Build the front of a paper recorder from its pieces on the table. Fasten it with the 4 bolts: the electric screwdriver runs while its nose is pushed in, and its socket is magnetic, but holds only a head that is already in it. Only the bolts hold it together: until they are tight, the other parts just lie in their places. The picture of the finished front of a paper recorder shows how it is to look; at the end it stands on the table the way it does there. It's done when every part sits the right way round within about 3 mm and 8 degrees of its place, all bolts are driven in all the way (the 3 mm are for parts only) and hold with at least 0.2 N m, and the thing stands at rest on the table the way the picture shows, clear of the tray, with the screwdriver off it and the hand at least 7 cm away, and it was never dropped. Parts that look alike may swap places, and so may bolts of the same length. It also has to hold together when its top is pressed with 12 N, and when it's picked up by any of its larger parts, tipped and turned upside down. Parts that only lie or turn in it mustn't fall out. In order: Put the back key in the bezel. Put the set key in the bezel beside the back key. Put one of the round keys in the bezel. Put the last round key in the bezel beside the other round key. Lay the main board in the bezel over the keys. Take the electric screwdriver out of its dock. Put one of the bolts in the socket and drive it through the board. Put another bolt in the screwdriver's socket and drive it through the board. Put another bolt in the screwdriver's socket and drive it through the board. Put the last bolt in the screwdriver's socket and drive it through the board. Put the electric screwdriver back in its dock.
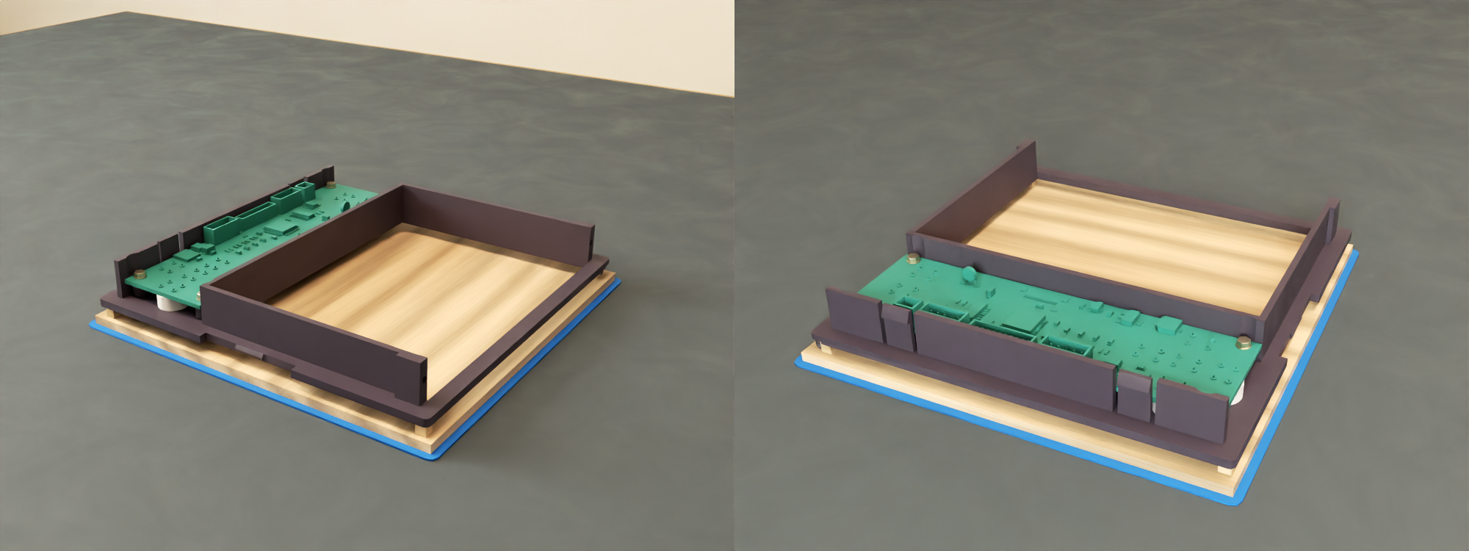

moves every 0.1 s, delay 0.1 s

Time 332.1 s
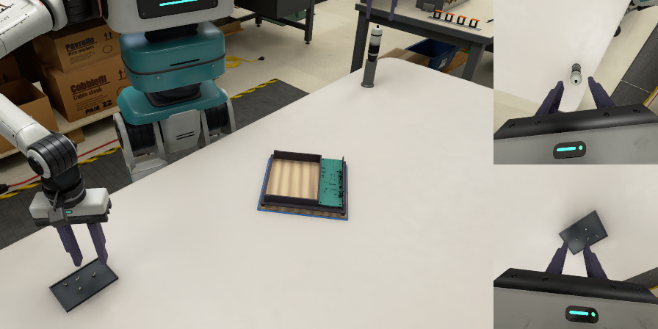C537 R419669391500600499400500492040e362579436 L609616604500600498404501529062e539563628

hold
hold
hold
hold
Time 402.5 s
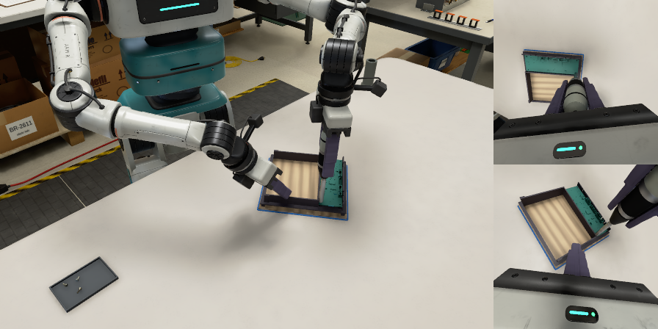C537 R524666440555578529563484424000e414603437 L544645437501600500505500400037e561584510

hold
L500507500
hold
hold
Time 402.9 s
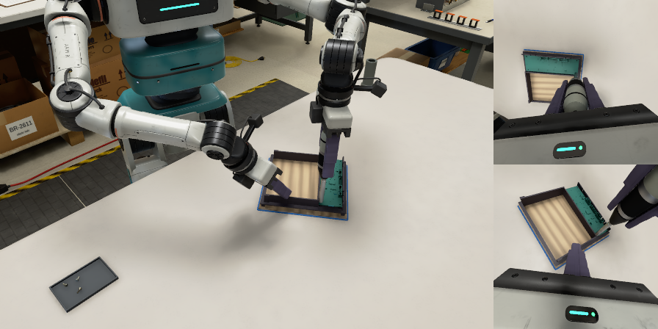C537 R524666440555578529563484424000e414603437 L544646437501600500505500400037e561584510

hold
hold
L501507500
hold
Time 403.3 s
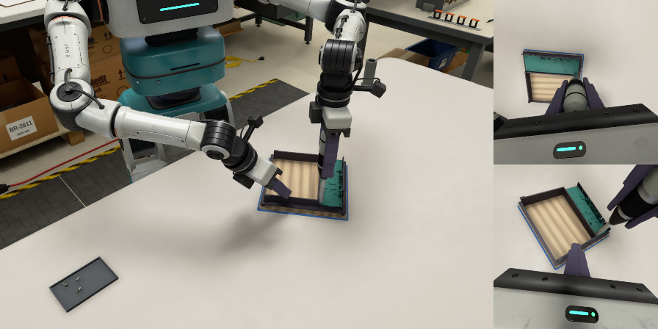C537 R524666440555578529563484424000e414603437 L544646437501600500505500400037e561584510

hold
hold
hold
hold
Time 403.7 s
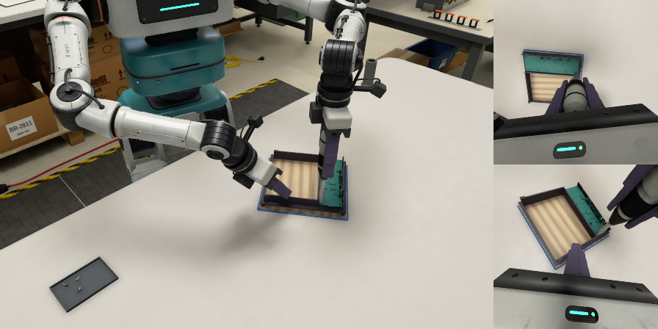C537 R524666440555578529563484424000e414603437 L544646437501600500505500400037e561584510

hold
hold
L501507500
hold
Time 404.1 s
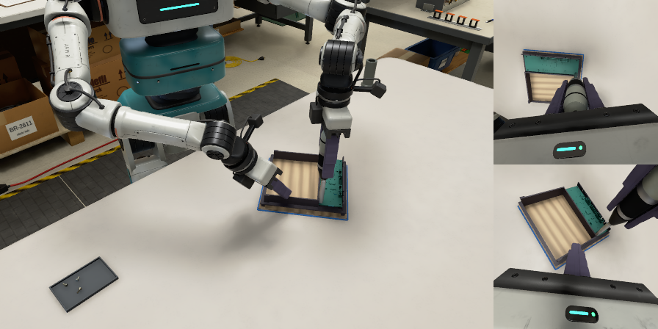C537 R524666440555578529563484424000e414603437 L544646437501600500505500400037e561584510

hold
hold
hold
hold
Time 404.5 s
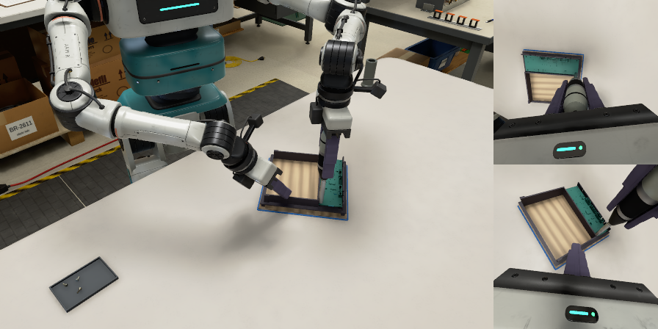C537 R524666440555578529563484424000e414603437 L544646437501600500505500400037e561584510

hold
hold
hold
hold
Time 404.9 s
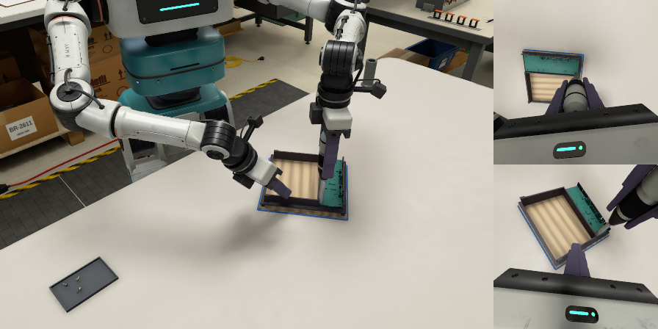C537 R524666440555578529563484424000e414603437 L544646437501600500506500400037e561584510

hold
L501506500500500500500
hold
hold
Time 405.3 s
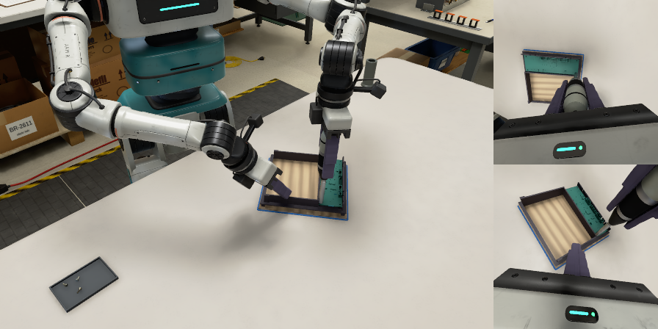C537 R524666440555578529563484424000e414603437 L544646437501600500505500400037e561584510

hold
hold
hold
L501505500
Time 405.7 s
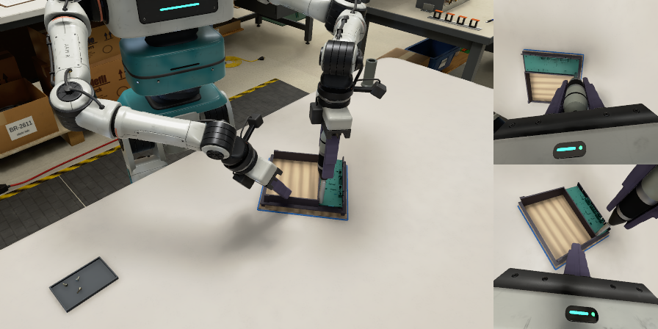C537 R524666440555578529563484424000e414603437 L544646437501600500505500400037e561584510

L501503500
L501501500
L501501500
L501503500
L501506500
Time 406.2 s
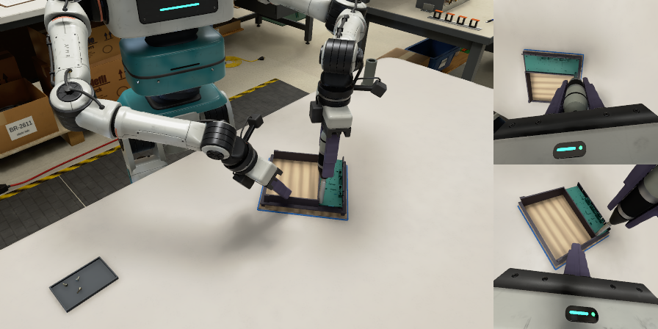C537 R524667440555578529563484424000e414603437 L544645437501600500505500400037e561584510

L501508500
L501508499
hold
hold
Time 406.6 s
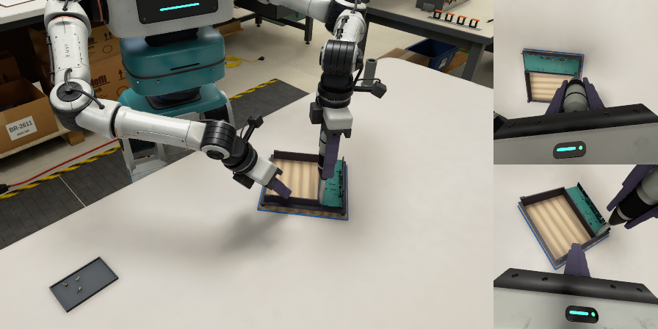C537 R524666440555578529563484424000e414603437 L544646437501600500506500400037e561585510

hold
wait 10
L501504500
L502501500500500501500
L503499499500500502500
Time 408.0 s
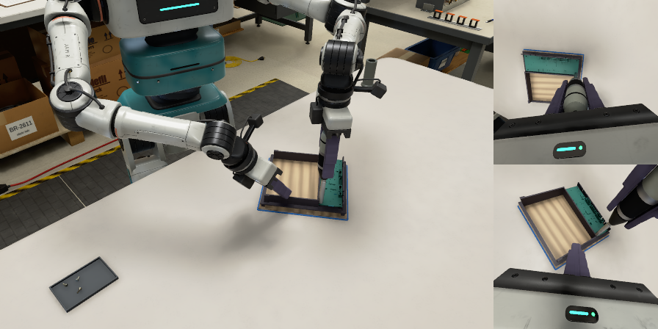C537 R524667440555578529563484424000e414603437 L544646437501600500505500400037e561584510

L503499499500500503500
L503498500
L501496500
L501494500
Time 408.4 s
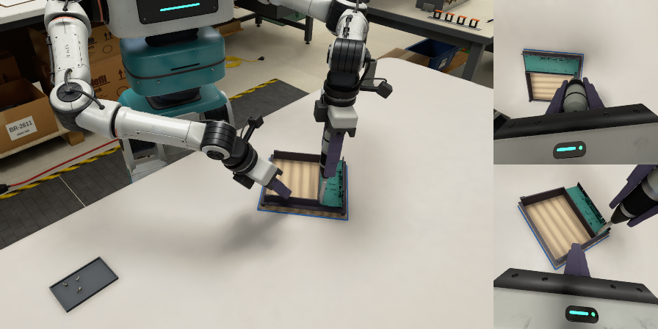C537 R524667440555578530563484424000e414603437 L545645437497600500505500400037e561584511

R500506501 L501493499
L500494499
L500495499
L500495500
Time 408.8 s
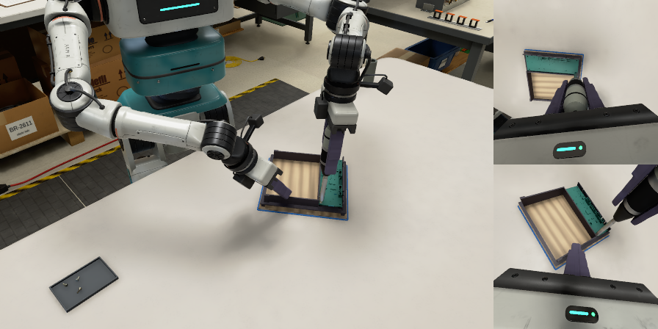C537 R524667440555578530563484424000e414603437 L545643437498600500505500400037e561584510

hold
hold
L501500499
hold
